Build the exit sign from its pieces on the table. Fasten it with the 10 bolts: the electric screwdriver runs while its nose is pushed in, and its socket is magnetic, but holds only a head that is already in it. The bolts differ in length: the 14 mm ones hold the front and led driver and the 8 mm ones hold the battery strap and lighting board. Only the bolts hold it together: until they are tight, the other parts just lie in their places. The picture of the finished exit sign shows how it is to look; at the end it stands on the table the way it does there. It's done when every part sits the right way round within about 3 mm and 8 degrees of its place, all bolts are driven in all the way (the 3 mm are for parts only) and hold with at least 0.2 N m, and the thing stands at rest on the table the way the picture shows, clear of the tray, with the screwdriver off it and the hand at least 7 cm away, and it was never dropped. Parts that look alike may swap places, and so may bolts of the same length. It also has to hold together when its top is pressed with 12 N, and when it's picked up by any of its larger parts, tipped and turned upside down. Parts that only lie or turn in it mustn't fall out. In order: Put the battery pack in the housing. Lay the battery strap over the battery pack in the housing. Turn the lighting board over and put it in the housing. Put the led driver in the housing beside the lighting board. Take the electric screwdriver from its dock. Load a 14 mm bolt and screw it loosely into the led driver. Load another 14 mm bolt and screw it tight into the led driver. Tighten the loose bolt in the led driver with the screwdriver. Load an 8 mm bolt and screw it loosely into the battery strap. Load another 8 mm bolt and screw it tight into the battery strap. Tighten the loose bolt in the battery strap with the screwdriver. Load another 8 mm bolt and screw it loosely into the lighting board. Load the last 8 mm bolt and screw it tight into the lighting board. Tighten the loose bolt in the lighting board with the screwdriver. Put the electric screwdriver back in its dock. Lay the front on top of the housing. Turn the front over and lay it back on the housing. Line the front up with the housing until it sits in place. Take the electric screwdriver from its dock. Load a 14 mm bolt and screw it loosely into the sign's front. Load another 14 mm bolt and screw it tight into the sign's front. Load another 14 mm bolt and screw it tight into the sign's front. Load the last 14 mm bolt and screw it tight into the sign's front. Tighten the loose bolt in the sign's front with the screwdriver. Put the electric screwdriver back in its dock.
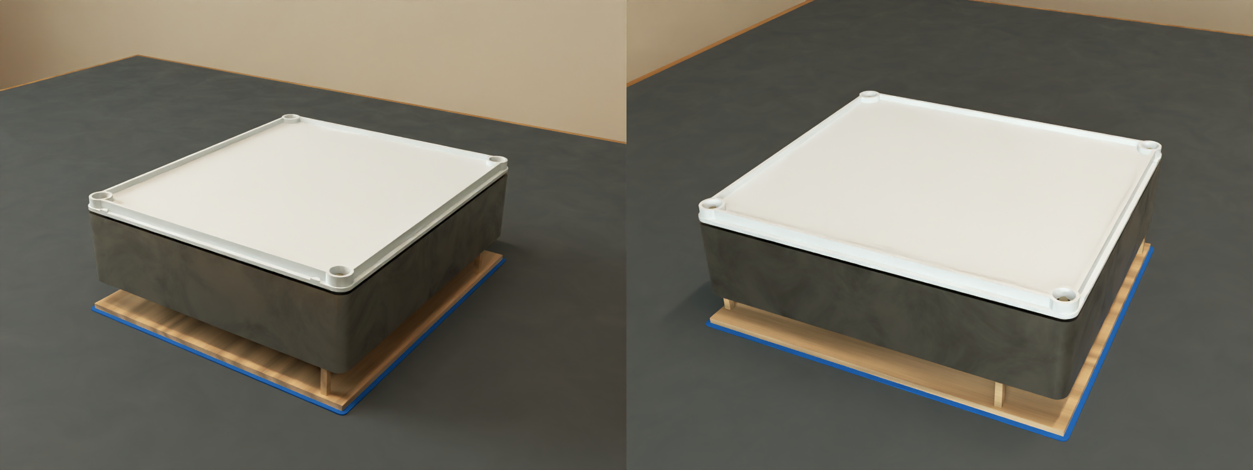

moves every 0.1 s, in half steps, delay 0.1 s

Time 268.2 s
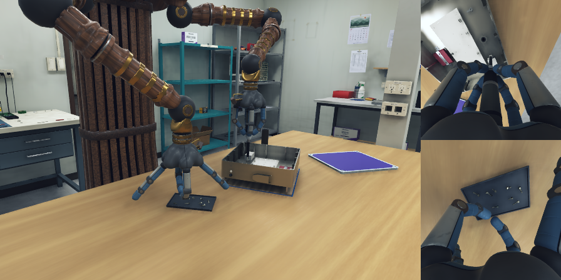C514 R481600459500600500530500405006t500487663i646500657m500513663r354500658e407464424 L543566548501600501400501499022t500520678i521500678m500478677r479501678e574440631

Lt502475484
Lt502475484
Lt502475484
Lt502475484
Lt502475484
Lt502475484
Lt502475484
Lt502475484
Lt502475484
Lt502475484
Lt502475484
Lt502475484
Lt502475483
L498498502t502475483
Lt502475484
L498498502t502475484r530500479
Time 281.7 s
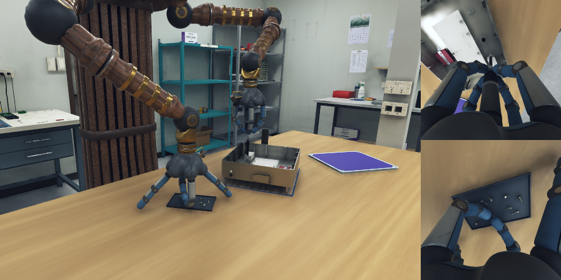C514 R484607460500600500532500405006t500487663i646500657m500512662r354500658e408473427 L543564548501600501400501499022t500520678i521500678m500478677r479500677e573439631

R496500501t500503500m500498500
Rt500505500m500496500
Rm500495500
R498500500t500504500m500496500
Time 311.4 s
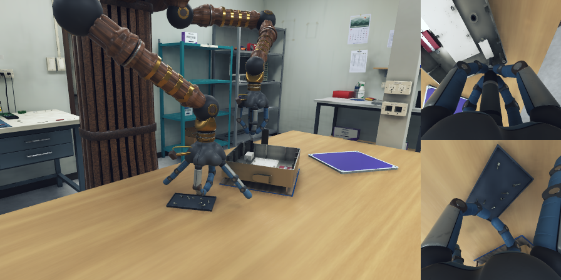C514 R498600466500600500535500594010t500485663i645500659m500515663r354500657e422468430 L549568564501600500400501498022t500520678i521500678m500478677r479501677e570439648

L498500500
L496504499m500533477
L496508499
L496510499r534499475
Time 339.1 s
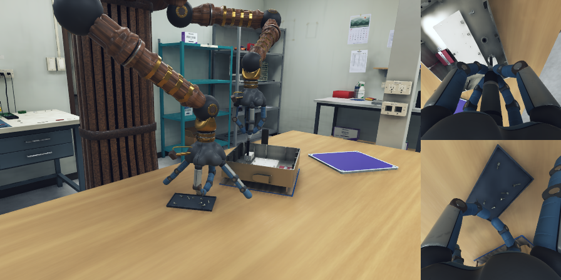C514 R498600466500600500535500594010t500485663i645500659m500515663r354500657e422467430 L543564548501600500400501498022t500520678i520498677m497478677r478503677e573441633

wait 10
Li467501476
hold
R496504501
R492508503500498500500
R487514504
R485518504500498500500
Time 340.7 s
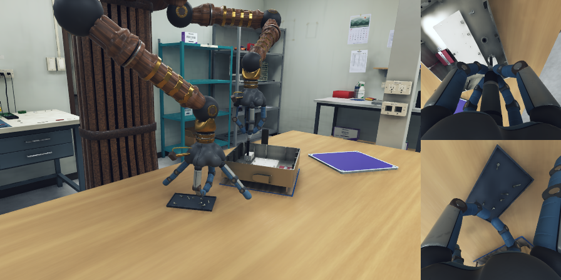C514 R498601467500600500534500594010t500485663i645500659m500515663r354500657e422468430 L543564548501600500400501498022t500520678i520498677m497478677r478503677e573441633

R486520502500496500500
R490516501
R494512499
R496508499
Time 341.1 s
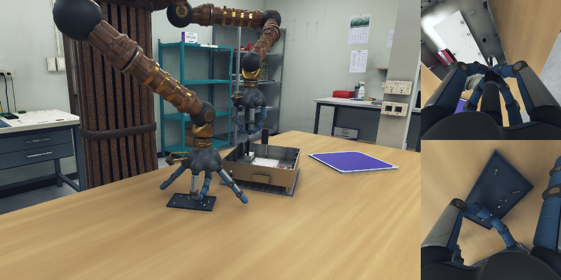C514 R495605467499600500532500595010t500485663i645500659m500515663r354500657e421471431 L543564548501600500400501498022t500520678i520498677m497478677r478503677e573441633

R496504501
R497502504
hold
hold
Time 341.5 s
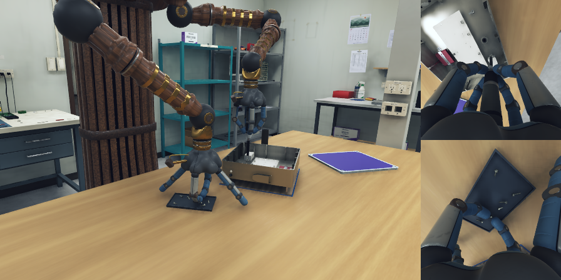C514 R495607467499600500532500595010t500485663i645500659m500515663r354500657e421472431 L543564548501600500400501498022t500520678i520498677m497478677r478503677e573441633

Rt500504500m500496500
Rt500505500m500495500
Rt500505500m500495500
Rt500505500m500494500
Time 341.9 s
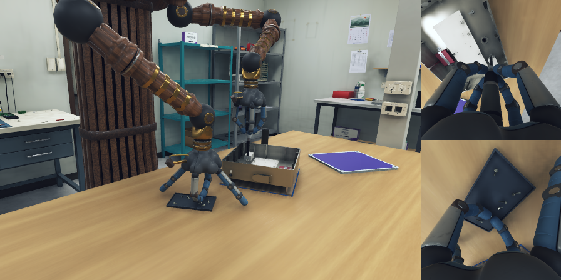C514 R495607468499600500532500595003t500489663i645500659m500511663r354500657e421472431 L543564548501600500400501498022t500520678i520498677m497478677r478503677e573441633

Rt500503500m500498500
Rt500501498i499500500m500497497r503500502
Rt500501497i497500503r505500505
R496498499i496500503r508500506
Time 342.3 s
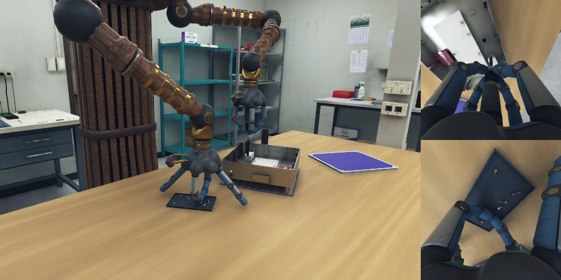C514 R495607468499600500532500595000t500490663i642500661m500510663r356500659e421472431 L543564548501600500400501498022t500520678i520498677m497478677r478503677e573441633

R498492500i498500502r508500506
R498486500i498500502r507500506
R496484501t500502499i495500503r506500505
R496486501i498500502r506500504
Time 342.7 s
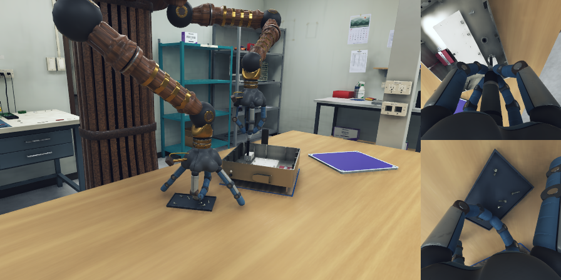C514 R495605467499600500532500595000t500490662i640500663m500510663r363500665e421471431 L543564548501600500400501498022t500520678i520498677m497478677r478503677e573441633

R498490500r500500499
Rr499500499
Rr501500501
Rr503500502
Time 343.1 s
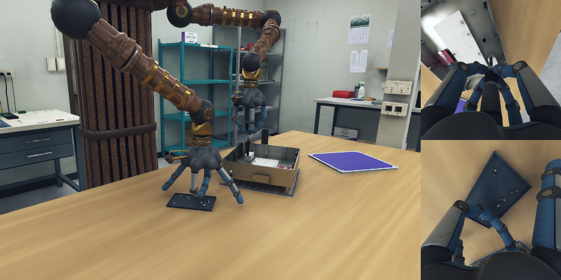C514 R495603467499600500532500595000t500490663i635500667m500510663r366500667e421470430 L543564548501600500400501498022t500520678i520498677m497478677r478503677e573441633

hold
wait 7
R498498502
R497498510500506500500
R493498519500514500500e507504505
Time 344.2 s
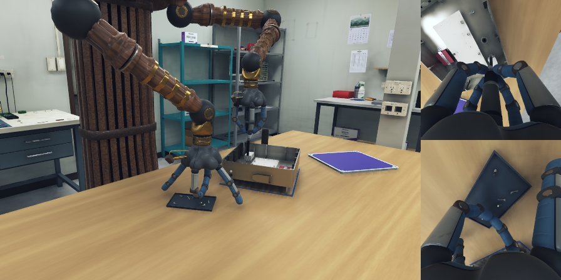C514 R495603468499600500533500594000t500490663i636500666m500510663r370500669e421470430 L543564548501600500400501498022t500520678i520498677m497478677r478503677e573441633

R493500537498526498500
R495502556498538498500
R491504569500546500500
R485506569500548500500e504538517
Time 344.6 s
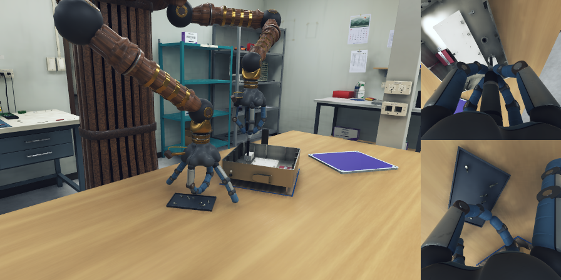C514 R494604478500600500554500584000t500490663i636500666m500510663r370500669e421473432 L543564548501600500400501498022t500520678i520498677m497478677r478503677e573441633

R485510556500538500500
R491514537500526500500
R495514522502516500500 Lr534499477
R497510510
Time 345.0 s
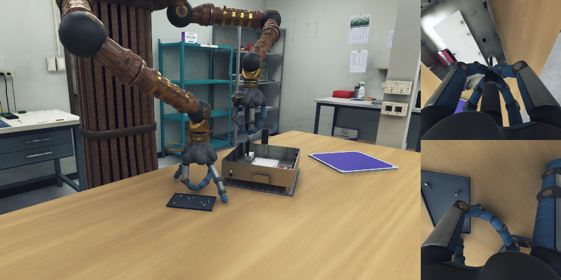C514 R492606488500600500574501567000t500490663i636500666m500510663r370500669e421480435 L543564548501600500400501498022t500520678i520498677m497478677r478503677e573441633

R497506504
R496504499
R496504499
hold
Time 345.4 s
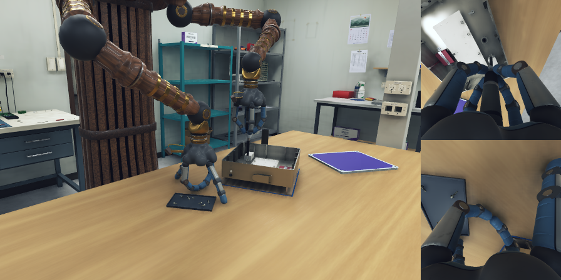C514 R492607489500600500575500566000t500490663i636500666m500510663r368500668e421482436 L543564548501600500400501498022t500520678i520498677m497478677r478503678e573441632

hold
hold
hold
Ri498500501m499498499
Rt500501499i501500499m500499499r501500501
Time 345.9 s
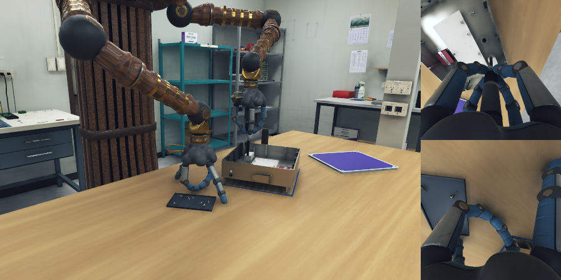C514 R492607489500600500575500566000t500490663i636500666m500510663r367500668e421482435 L543564548501600500400501498022t500520678i520498677m497478677r478503678e573441632

Rt500499500i501500500m500501500r501500500
R498504498500500500500r501500500
Rt500498500m500502500 Lm502532478
R496502499t500497500i501500499m500503500
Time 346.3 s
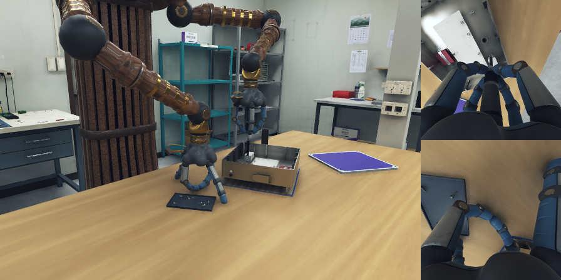C514 R492608489500600500575500566001t500489663i637500666m500510663r367500667e421482436 L543564548501600500400501498022t500520678i520498677m497478677r478503678e573441632

Rt500496500i503500498m500504500r502500501
Rr502500502
hold
Ri496500503
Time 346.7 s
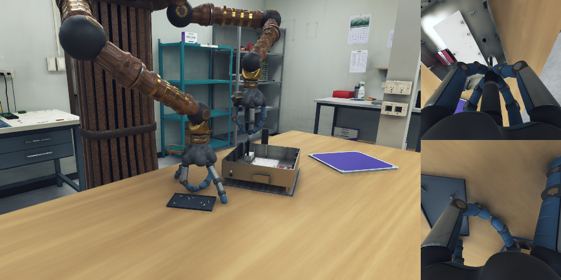C514 R492608489500600499575500566009t500485663i640500663m500514663r367500667e421482436 L543564548501600500400501498022t500520678i520498677m496478677r478503678e573441632

hold
R498500500i498500502
R498496500i498500502
R498490498
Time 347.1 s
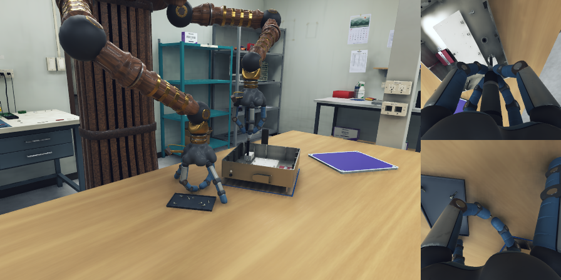C514 R492607489501600499575500566010t500485663i639500664m500514663r367500667e421482436 L543564548501600500400501498022t500520678i520498677m496478677r478503678e573441632

R498486498t500501500i503500498m500499500r488500491
R501478496t500501499i509500492m500498499r487500490
R505474491t500504497i506500495m500494496r492500494
R508476487t500507496i499500500m500490493r506500504
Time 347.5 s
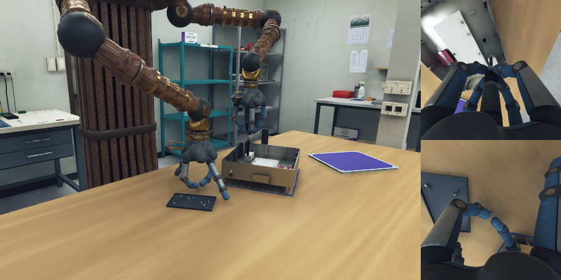C514 R493604488500600500575500566008t500486662i641500662m500513662r357500660e421481435 L543564548501600500400501498022t500520678i520498677m496478677r478503678e573441632

R508480489t500506496i494500504m500490493r508500506
R505486493t500504498i492500506m500494496r508500506e508488497
Rt500497504i508500494m500506505r491500493
Rr490500492
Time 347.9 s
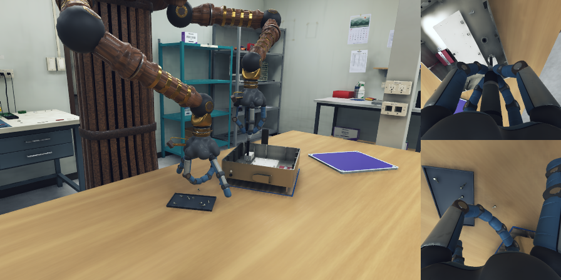C514 R495600486500600500575500566000t500491659i636500666m500507658r365500666e421477433 L543564548501600500400501498022t500520678i520498677m496478677r478503678e573441633

hold
hold
Rt500499500i503500497 Lr534498477
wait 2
Ri504500497
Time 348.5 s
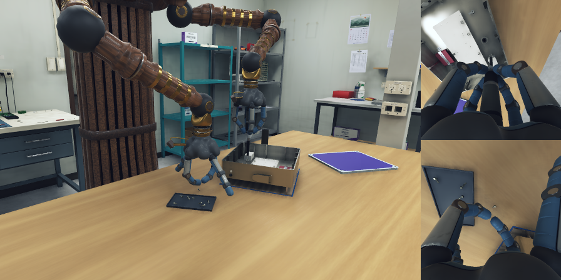C514 R495600486500600500575500566006t500487663i643500660m500513663r354500658e421477433 L543564548501600500400501498022t500520678i520498677m496478677r478503678e573441633

hold
Ri502500498
hold
R496500499500502500500
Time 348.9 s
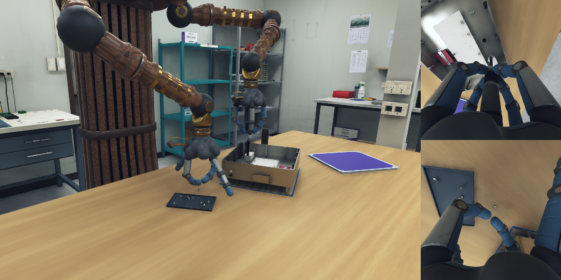C514 R495600486500600500575500566006t500487663i646500657m500513663r354500658e421477433 L543564548501600500400501498022t500520678i520498677m496478677r478503678e573441633

R496504501
R496508503500502500500
R493516505500504500500
R491522507500506500500
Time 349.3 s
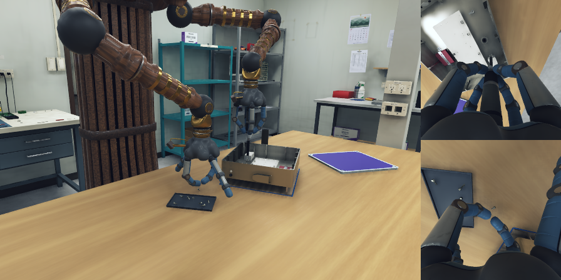C514 R494602487500600500576500565006t500487663i646500657m500513663r354500658e421478434 L543564548501600500400501498022t500520678i520498677m496478677r478503678e573441633

R491524507500506500500
R493520505
R496516503
R498510502
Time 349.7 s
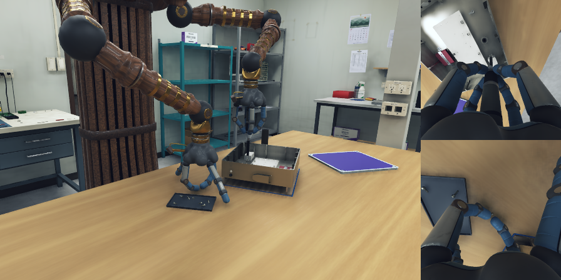C514 R493607488499600500578500562006t500487663i646500657m500513663r354500658e421482435 L543564548501600500400501498022t500520678i520498677m496478677r478503678e573441633

R498504500
hold
hold
R498502500
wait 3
R498500500m499501501
R498500498t500500501m499500501
Rt500504501m500496501
hold
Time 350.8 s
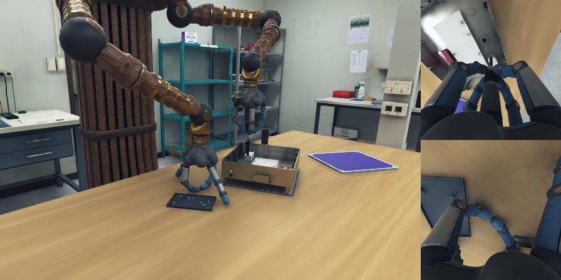C514 R493608488499600500578500562005t500488662i646500657m500512662r354500658e421483436 L543564548501600500400501498022t500520678i520498677m496478677r478503678e573441633

R496500499t500505500m500495500
Rt500501499m500498499
Rt500502498i495500504m500497497r505500504
R498498500t500502499i493500506m500497498r507500506
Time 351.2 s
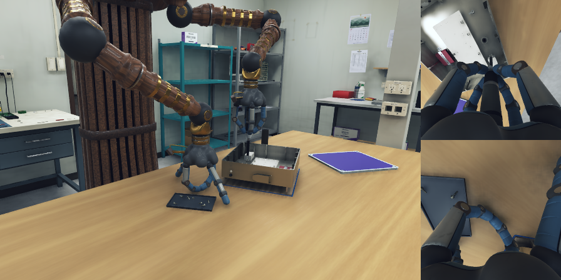C514 R493608488499600500578500562000t500493663i646500657m500508663r354500658e421483436 L543564548501600500400501498022t500520678i520498677m496478677r478503678e573441633

R498492500i492500506r507500506
R498484502i492500506r507500505
R498484502i492500506r508500506
R498486500r507500505e504490497
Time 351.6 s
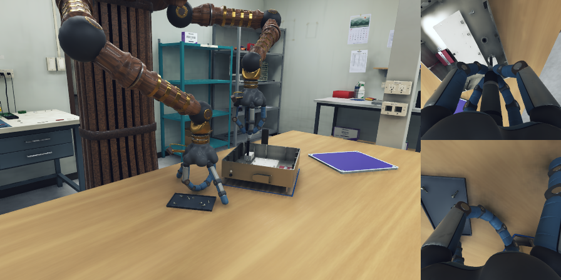C514 R493607488499600500578500562000t500493663i637500664m500508663r362500664e421482435 L543564548501600500400501498022t500520678i520498677m496478677r478503678e573441633

Ri496500503
hold
R496498501i498500501
hold
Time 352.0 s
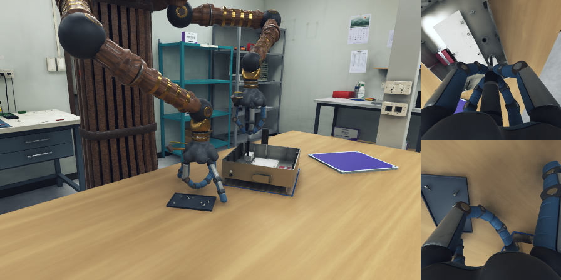C514 R493605488499600500578500562000t500493663i631500669m500508663r369500669e421481435 L543564548501600500400501498022t500520678i520498677m496478677r478503678e573441633

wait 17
Li466502476
R498498500
R498496498
R498484498
R498466498
R498448498502504498500 L496488501
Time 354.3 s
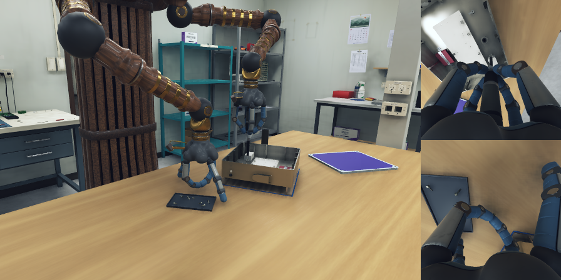C514 R493603488499600500578500562000t500493663i630500669m500508663r369500669e421480434 L543564548501600500400501498022t500520678i520498677m496478677r478503678e573441633

R498434498506506499500e486464480 L498478500
R496432499512510500500 L498458498
R496438499518518498500 L494438497500496502500
R496450501527524497500 L487430492499488506500e499462510
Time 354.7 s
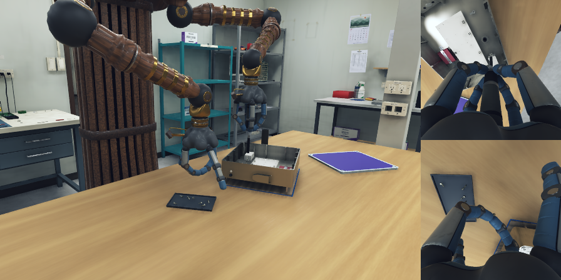C514 R493590487500600505581497558000t500493663i630500669m500508663r369500669e417473430 L544559547501600500400501498022t500520678i520498677m496478677r478503678e573438634

R496460501531526496500 L480434481498478512500
R498470502533526494500 L476450471498466518500e499496506
R498474500533528494500e431534491 L472466464495458524500
R498472498533528496500 L471470460495456526500
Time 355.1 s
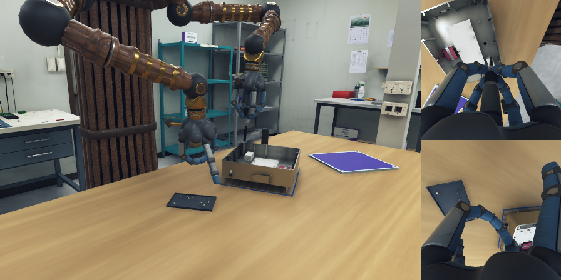C514 R493581489506597525590484540000t500493663i630500669m500508663r369500669e402475426 L540546544492600498402492482022t500520678i520498677m496478677r478503678e573433636

R500472500533528496500 L471472462495456526500
R498474502533528496500 L466476463497454526500
R498472500533528494500 L469474462495454526500e497532508
R498474498533528494500 L469474460495454524500r534499476
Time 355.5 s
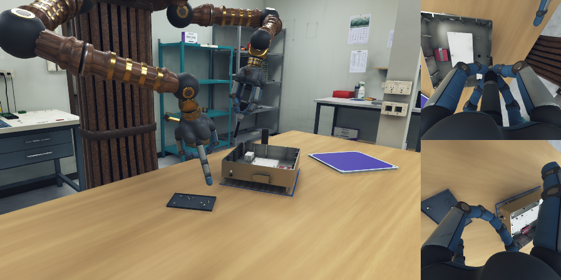C514 R494575489516588545596475514000t500493663i630500669m500508663r369500669e387482426 L533540535475596489417473450022t500520678i520498677m496478677r478502678e572440639

R498478500533528496500e441542522 L467474461495454524500
R498480502531528496500 L467474461495456526500
R496480503531528496500 L468476464495456526500
R496478503533528494500 L467478461495458524500
